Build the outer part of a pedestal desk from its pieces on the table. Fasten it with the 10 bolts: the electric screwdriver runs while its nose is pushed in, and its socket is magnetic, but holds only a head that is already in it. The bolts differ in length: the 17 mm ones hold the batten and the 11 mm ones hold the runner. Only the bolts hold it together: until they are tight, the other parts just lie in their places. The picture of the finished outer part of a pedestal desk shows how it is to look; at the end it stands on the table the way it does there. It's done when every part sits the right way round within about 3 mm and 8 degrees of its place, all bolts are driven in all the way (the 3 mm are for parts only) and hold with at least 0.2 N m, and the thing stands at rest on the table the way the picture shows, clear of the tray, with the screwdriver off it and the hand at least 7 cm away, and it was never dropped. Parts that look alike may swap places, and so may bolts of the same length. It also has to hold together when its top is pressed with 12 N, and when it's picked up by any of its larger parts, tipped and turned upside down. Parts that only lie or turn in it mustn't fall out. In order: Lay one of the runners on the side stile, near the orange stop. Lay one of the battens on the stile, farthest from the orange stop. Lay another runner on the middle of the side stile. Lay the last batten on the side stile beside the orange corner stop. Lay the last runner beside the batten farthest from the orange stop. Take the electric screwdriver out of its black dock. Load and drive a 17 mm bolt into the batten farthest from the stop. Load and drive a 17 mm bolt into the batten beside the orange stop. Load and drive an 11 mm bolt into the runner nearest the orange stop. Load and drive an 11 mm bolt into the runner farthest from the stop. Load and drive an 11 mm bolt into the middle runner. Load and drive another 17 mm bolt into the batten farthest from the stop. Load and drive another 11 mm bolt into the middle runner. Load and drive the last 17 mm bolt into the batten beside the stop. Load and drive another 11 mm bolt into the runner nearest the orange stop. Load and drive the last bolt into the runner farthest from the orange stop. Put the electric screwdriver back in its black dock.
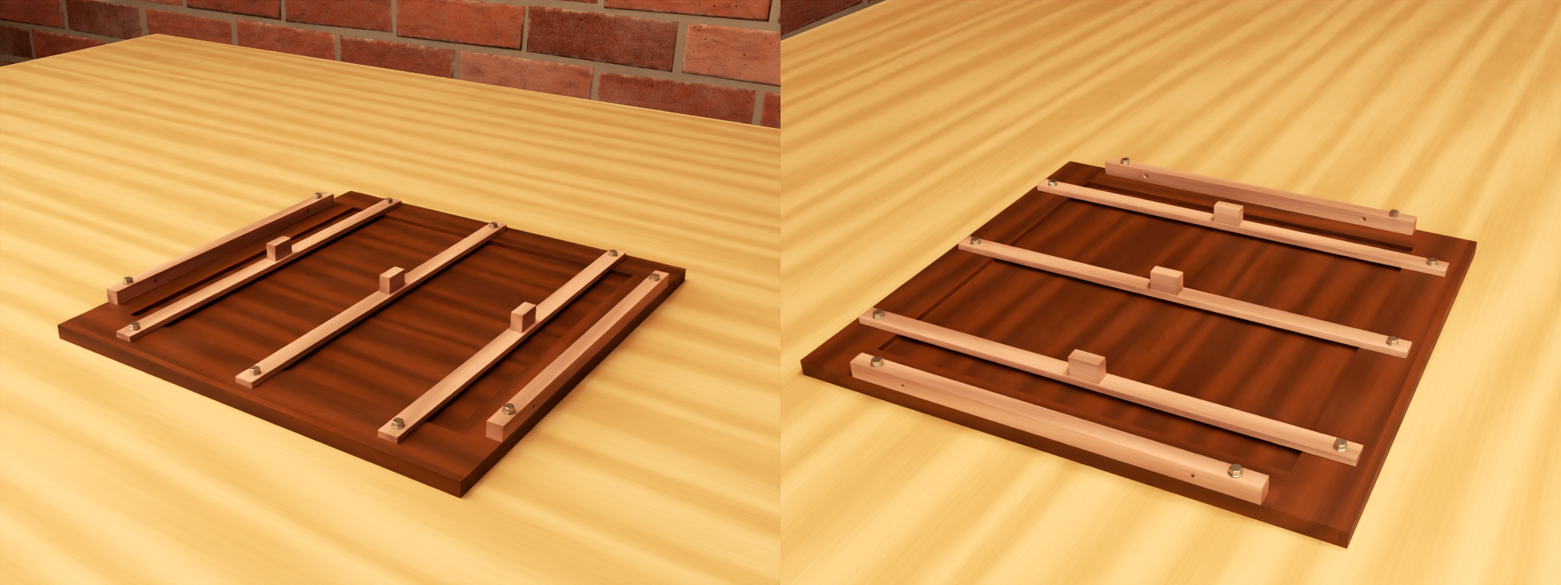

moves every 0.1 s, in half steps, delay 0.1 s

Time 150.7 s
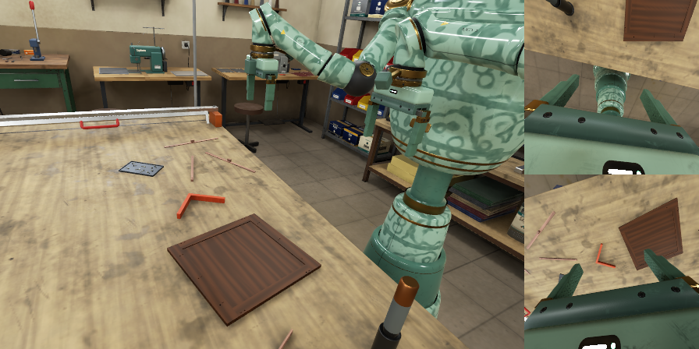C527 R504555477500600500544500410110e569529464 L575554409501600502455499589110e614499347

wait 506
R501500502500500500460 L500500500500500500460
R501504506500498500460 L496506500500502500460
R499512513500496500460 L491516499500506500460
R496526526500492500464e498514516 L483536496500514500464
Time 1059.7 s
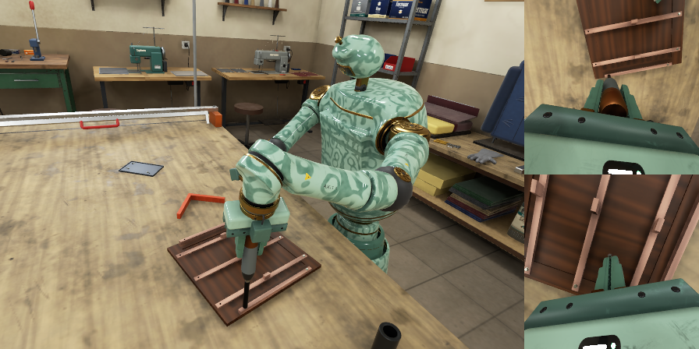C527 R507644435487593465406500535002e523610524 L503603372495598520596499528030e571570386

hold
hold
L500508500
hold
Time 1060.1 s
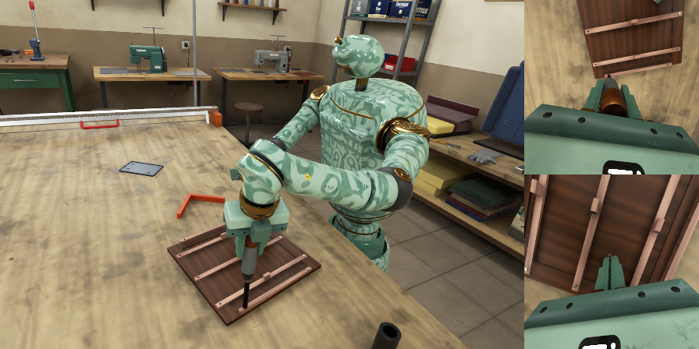C527 R507644435487593465406500535002e523610524 L503603372495598520596499528030e571570386

hold
hold
hold
L499508498
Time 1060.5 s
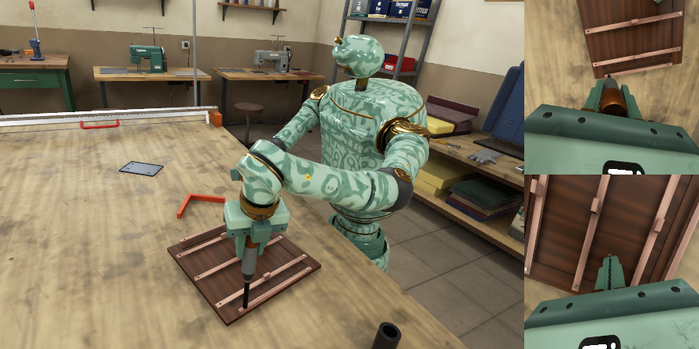C527 R507644435487593465406500535002e523610524 L503604372495598520596499528030e571570386

hold
hold
hold
hold
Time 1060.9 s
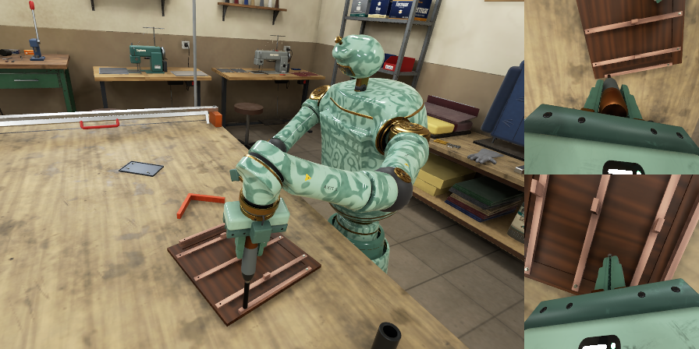C527 R507644435487593465406500535002e523610524 L503604372495598520596499528030e571570386

hold
hold
L500508500
hold
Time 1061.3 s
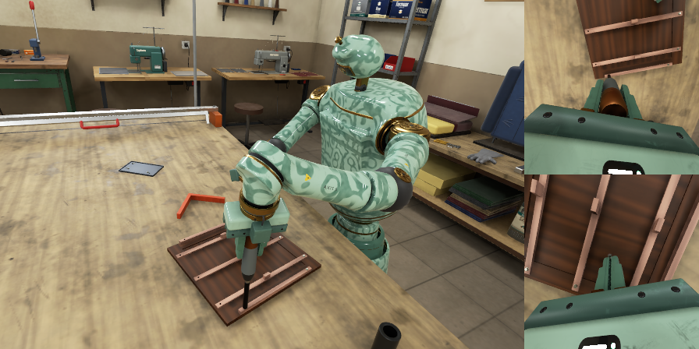C527 R507644435487593465406500535002e523610524 L503604372495598520596499528030e571570386

hold
hold
hold
hold
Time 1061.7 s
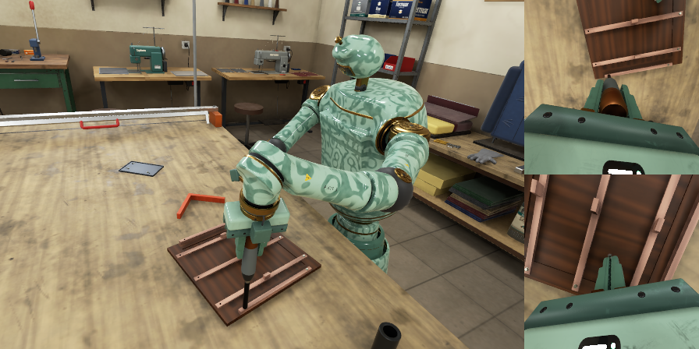C527 R507644435487593465406500535002e523610524 L503604372495598520596499528030e571570386

hold
hold
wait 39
L499500498
L499492498
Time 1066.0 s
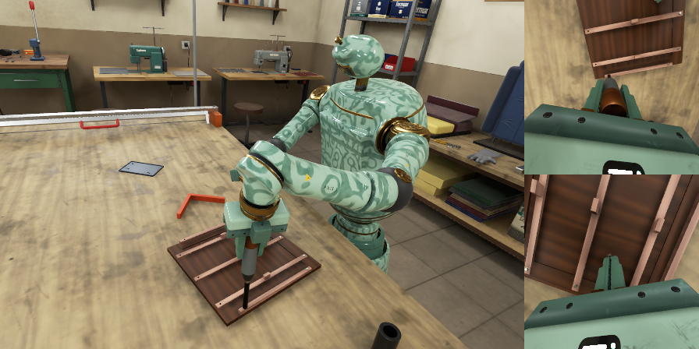C527 R507644435487593465406500535002e523610524 L503604372495598520596499528030e571570386

L500486500
L500478500
L499468503
R500510500 L496470506500498500500
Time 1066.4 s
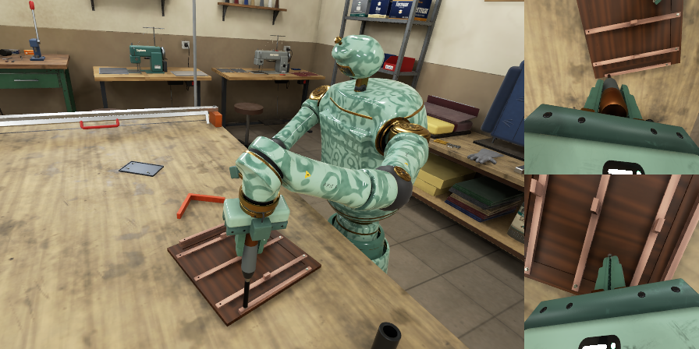C527 R507644435487593465406500535002e523610524 L503601372495598520596499528030e571568386

R501502502 L486466519505486496500
R499492503 L478460535509472492500
R488472498492500506500 L466456558515458489500
R473454494484500513500 L460456574519448490500
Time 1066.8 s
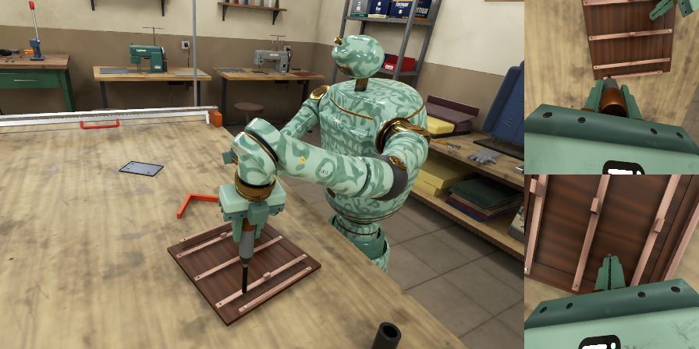C527 R507644435487593465406500535002e522610524 L500594376496597524592494539030e567563388

R451452488473500522500 L451458579520444491500
R432456483466500532500 L449462578523444492500
R425462482463500535500 L450462578524446494500
R427466481463498535500 L454464576523450497500
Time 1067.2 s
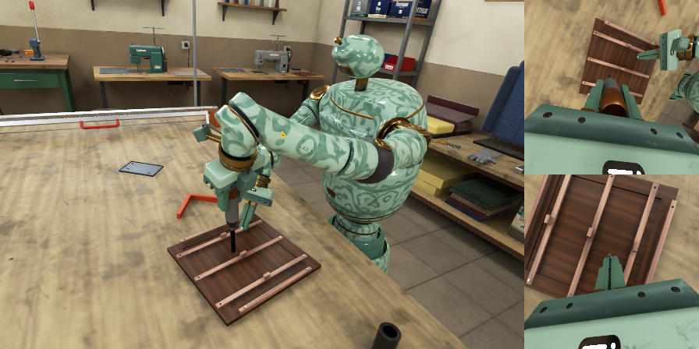C527 R497634432473582449407492536002e518609529 L490585392491593536568480570030e561558394

R435472484468500531500 L457470568520454500500
R443476489472500527500 L463480555518460501500
R454482494479500522500 L472494542513472501500
R462486497484500518500 L479504533508482503500
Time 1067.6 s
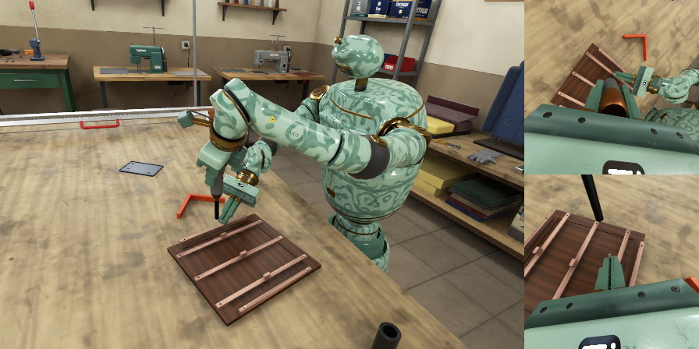C527 R483628428457560433410480539002e515611536 L480579407478587544540467585030e560557395

R473490498488500512500 L487508521503490503500
R484494498492500508500 L496508510
L500506504
R500498500
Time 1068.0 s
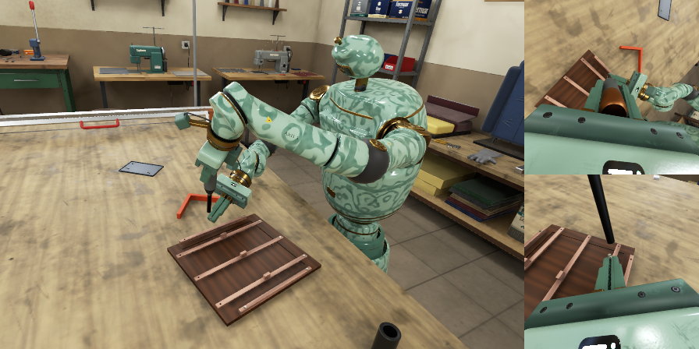C527 R476626428452549427412475541002e514611538 L477581411473585545533464587030e560559395

R501498502
L503496501
hold
L503496501502500499500
hold
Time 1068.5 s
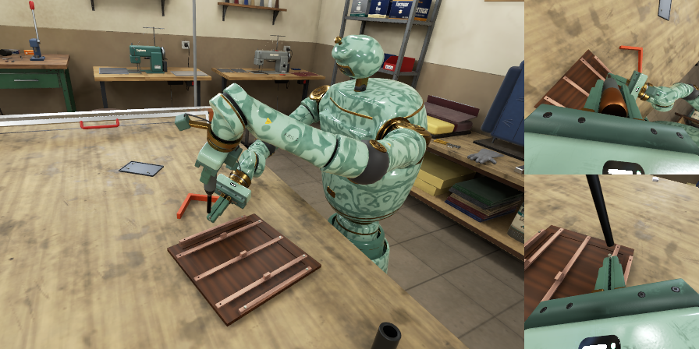C527 R476626428452549427412475541002e514611538 L476582412473585545533464587030e560559394

hold
hold
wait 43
L501504502
L501512502
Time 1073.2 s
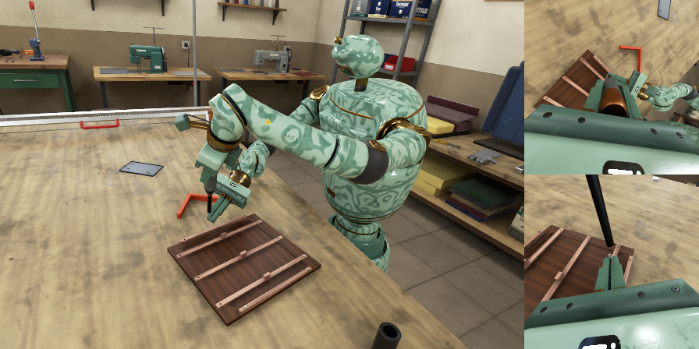C527 R476626428452549427412475541002e514611538 L477582412474585546533463587030e560559395

L503516501
L504514498
L503510497
L502506499
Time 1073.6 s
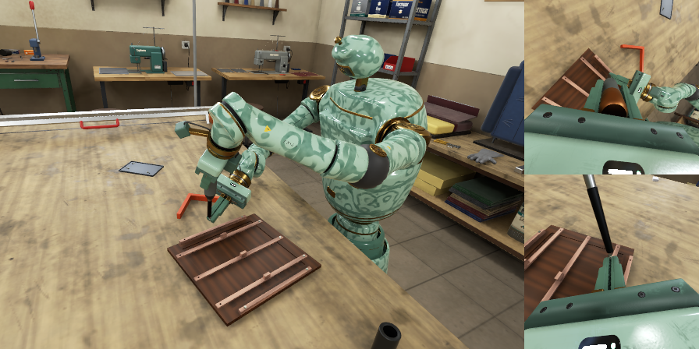C527 R476626428452549427412475541002e514611538 L477586411474585546533463587030e560561394

L499502503
L493500505
L497500503
R503498501498500501500 L508502499
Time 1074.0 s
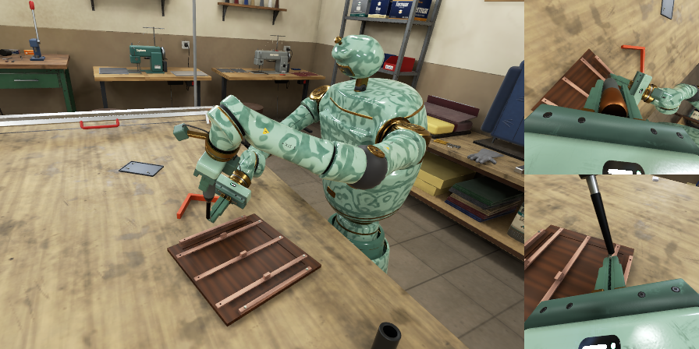C527 R476626428452549428412475541002e514611538 L476587412474585546533463587030e560562394

hold
R502496499 L500498504
L499498507
L508502503
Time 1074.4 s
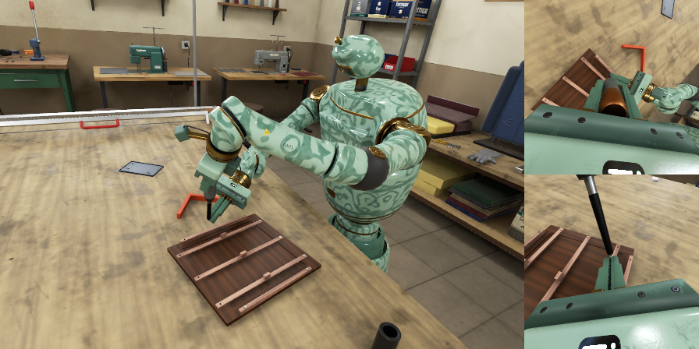C527 R476626428452549427412475541002e514611539 L476587412474585546533463587030e560562394

R503494501 L509500501
L499498503500500500500
L496498506
L505502502
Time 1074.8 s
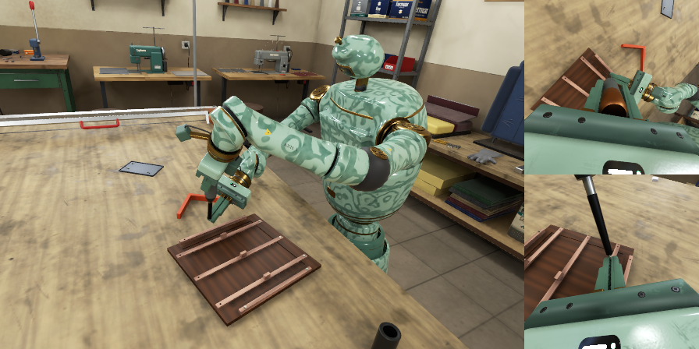C527 R476626428452549428413475542002e514611539 L477587412474585546533464587030e561563393

L506500499
L497498503
L493498505501484493500
R502496499 L501502502504460483500
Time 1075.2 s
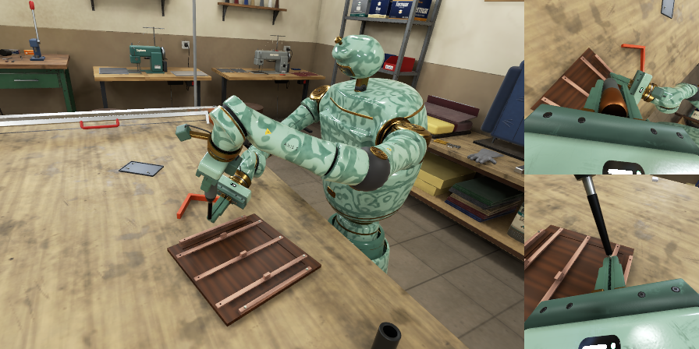C527 R476626428452549428413475542002e514611539 L476587412474585545531463588030e561563393

L505504496505442476500
L501504497505432472500
L498504501506426467500
L500504500506424467500e497468508
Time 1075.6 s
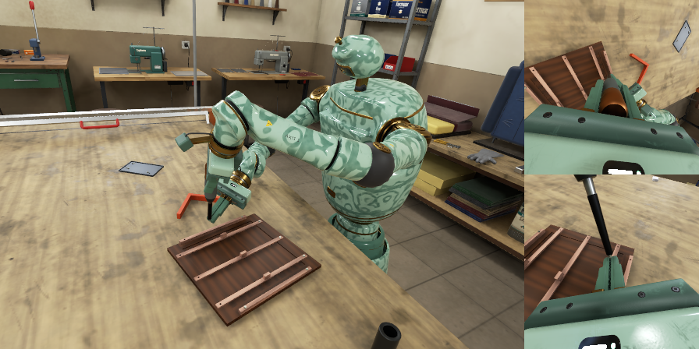C527 R476626428452549427412475541002e514611538 L476588411472589536482458589030e562560393

L504502498506424469500
L504502498506424469500
L503500501503454481500
L502498504500498500500
